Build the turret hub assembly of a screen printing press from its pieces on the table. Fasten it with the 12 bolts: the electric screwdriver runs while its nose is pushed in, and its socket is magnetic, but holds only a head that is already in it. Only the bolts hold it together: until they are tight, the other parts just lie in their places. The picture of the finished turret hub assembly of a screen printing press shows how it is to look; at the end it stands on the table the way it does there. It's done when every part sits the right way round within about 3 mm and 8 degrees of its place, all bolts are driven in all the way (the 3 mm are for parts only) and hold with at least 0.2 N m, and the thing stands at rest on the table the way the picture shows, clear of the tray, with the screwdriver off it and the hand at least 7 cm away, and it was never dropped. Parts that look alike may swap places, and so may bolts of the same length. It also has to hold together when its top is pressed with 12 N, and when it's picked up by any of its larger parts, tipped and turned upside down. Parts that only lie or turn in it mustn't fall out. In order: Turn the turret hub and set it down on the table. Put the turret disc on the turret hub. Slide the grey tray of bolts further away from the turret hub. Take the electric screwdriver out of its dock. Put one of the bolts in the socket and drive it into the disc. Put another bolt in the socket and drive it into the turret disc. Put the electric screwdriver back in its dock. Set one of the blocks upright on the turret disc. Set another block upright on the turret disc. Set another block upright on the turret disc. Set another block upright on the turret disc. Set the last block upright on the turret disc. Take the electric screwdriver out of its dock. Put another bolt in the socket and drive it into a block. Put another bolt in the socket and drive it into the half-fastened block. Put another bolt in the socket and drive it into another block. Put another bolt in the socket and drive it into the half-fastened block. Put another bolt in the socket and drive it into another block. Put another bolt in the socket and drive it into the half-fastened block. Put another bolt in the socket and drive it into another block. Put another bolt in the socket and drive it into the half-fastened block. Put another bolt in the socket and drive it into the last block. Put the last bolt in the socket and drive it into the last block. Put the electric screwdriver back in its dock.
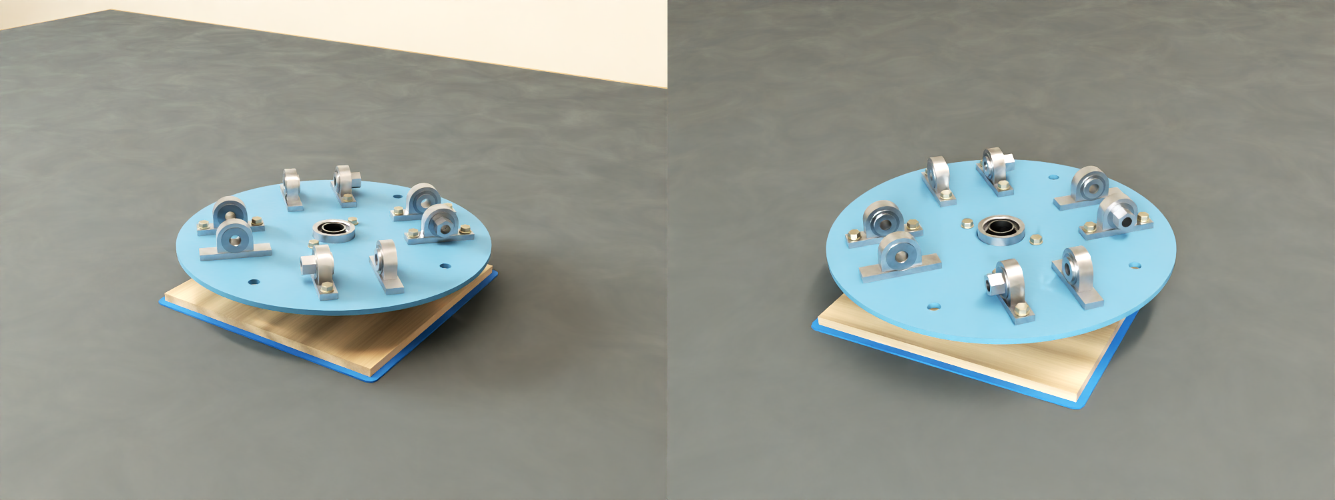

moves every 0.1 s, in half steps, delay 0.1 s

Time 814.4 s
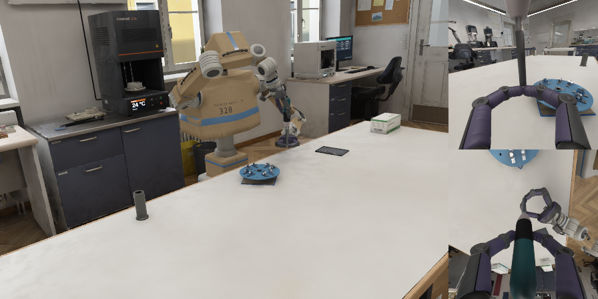C518 R565596653536592514467498594024t500481645i500521645e483534643 L564633654479500402402500521000t500507630i500493630e596632775

R496498501500534500500
R496498504500542500500
R497498503500544500500
R497498503500544500500
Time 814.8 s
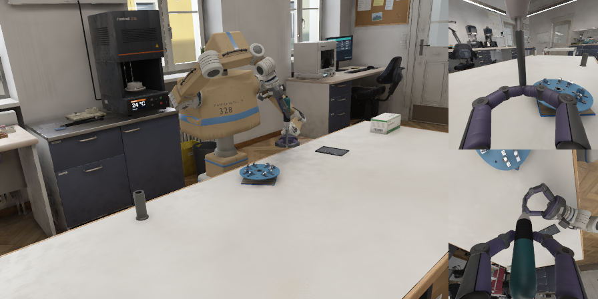C518 R565596653539592505491498600024t500481645i500521645e482534643 L564633653479500402402500521000t500507630i500493630e596632775

R497498503500544500500
R497498503500544500500e512486527 Li500514490
R497498503500540500500
R497498503500526500500
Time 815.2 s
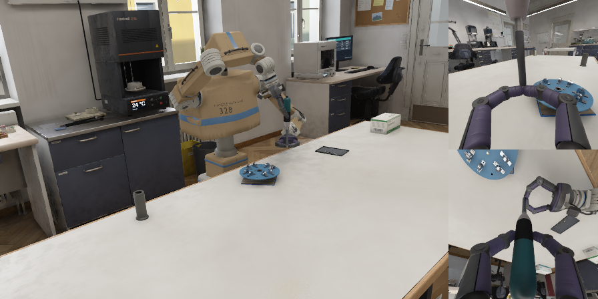C518 R565596653538592492524498597024t500480645i500521645e484532647 L564633653479500402402500521000t500507630i500493630e596632775

hold
R497498500500484500500 L497500500
R494496500500464500500
R494496500500456500500e485500484
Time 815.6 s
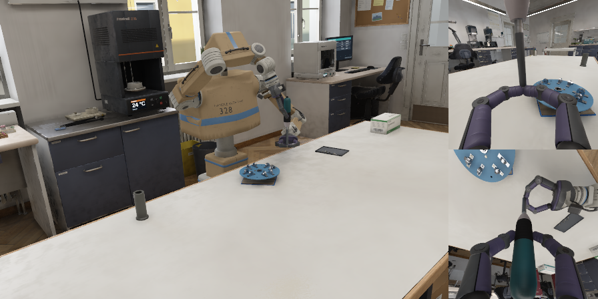C518 R565597653538592493523498597024t500481645i500521645e485532648 L564633653479500402402500521000t500507630i500493630e596632775

R497496500500454500500
R497496500499456499500
R496496498500456500500
R496496498500454500500
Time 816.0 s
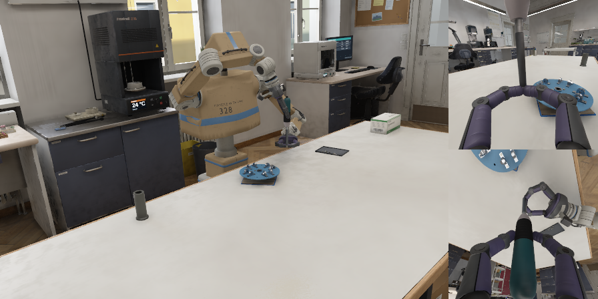C518 R565597653538592505490499599024t500481645i500521645e482532645 L564633653479500402402500521000t500507630i500493630e596632775

R499496499501454499500
R499496499501456499500
R497496500500456500500
R497496500499456499500
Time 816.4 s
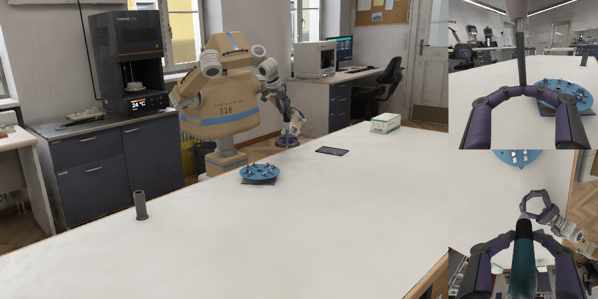C518 R565597653533592520453498588024t500481645i500521646e483533645 L564633653479500402402500521000t500506630i500494630e596632775

R499494501499458499500
R497494500499472499500
hold
hold
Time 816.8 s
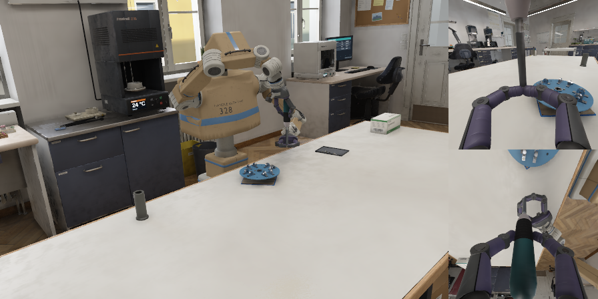C518 R565596653529592525436499577024t500480646i500521645e485533647 L564633653479500402402500521000t500506630i500494630e596632775

R496496501
hold
Lt500493495i500512492
Lt500495497i500509494
Lt500496498i500507496
L497500500t500497499i500505497
L497502500t500498499i500504498
L499504501t500499499i500503498
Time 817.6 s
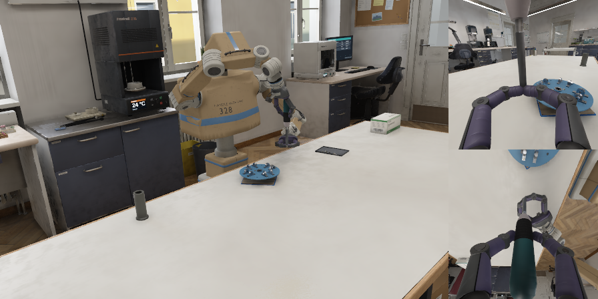C518 R565597653529592525436499577024t500480646i500521646e485533647 L564633653479500402402500521000t500507630i500494631e596632775

L499506501
L497508500t500500499i500501499
L497508500
L497508500
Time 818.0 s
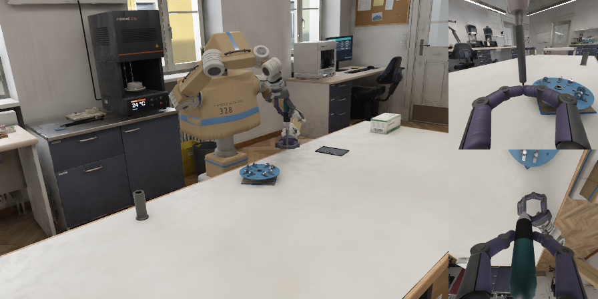C518 R565596653529592525436499577024t500480646i500521645e485533647 L564635653479500402402500521000t500507630i500494630e595633775

L497508500
L497506500
L497506500
hold
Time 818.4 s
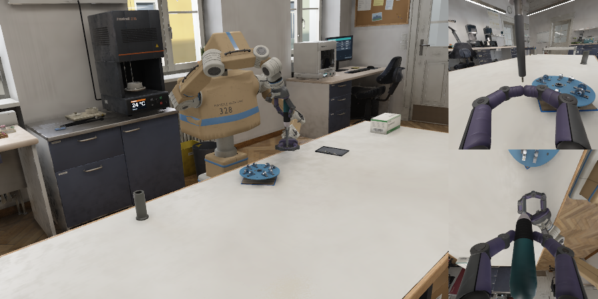C518 R565596653529592525436499577024t500480646i500521645e485533647 L564637653479500402402500521000t500507629i500494630e594633775

hold
hold
hold
hold
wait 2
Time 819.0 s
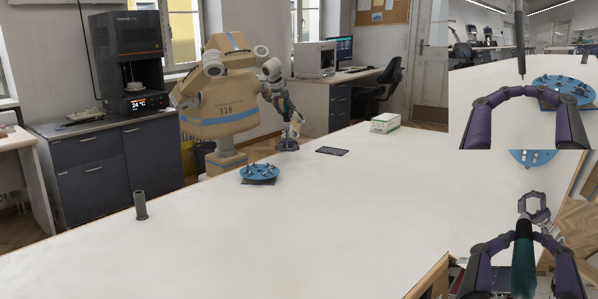C518 R565596653529592525436499577024t500480646i500521646e485533647 L564638653479500402402500521000t500507629i500494630e594633775

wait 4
Ri500460477
hold
hold
hold
R493496498 L498496507i500499500
R478494491500504500500 L499494525t500506501i500493501
R460494480500508500500 L490490534500502500500t500516502i500483501
R437500471500512500500 L460480510500508500500t500522502i500478501e504496496
R421508462501516501500 L429468479500512500500t500517501i500482500
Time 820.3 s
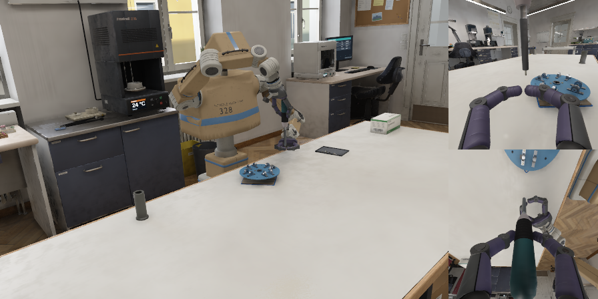C518 R561596651530592524439499579024t500480646i500521645e481532644 L563637658479500402402500521009t500514631i500488631e595633779

R412512458503518500500 L415464464500512500500
R414514460500516500500 L414464463500514500500
R417514463500516500500 L415464464500514500500e481504433
R421514464500516500500 L418464467500514500500t500500499
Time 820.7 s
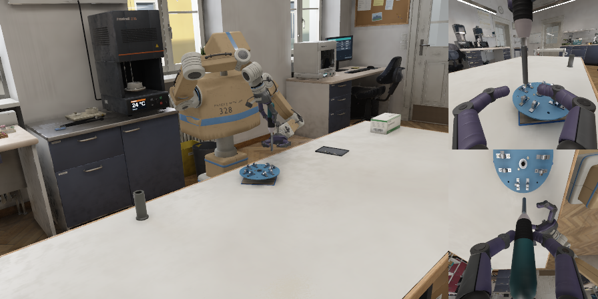C518 R544599642533592521449499586024t500480645i500521646e463534631 L546631651470500405405499530044t500531632i500470631e591635769

R422512466500516503500 L426468470500512500500
R428510469500516503500 L435474473500510500500t500500499
R439510472500514500500 L444476478500510500500
R450510475500510500500 L453480478500508500500
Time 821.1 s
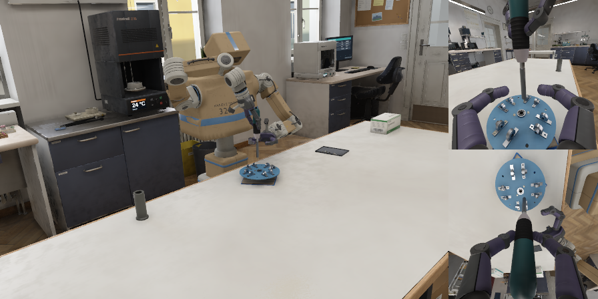C518 R527603634535592516460499592024t500481645i500521646e446538625 L530624644461500408408499538044t500531630i500470631e586635756

R465516483500508503500 L467486476e487490460
R481522491 L478492477500502500500
R492528497500502500500 L487494480
R497528500 L491494487
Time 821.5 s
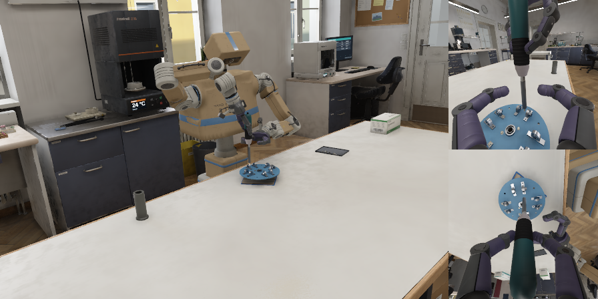C518 R519608629536592514466499594024t500480645i500521645e438541623 L522622638458500409409499542044t500531630i500470631e583634748

R500522503
R500514503
hold
L501498501
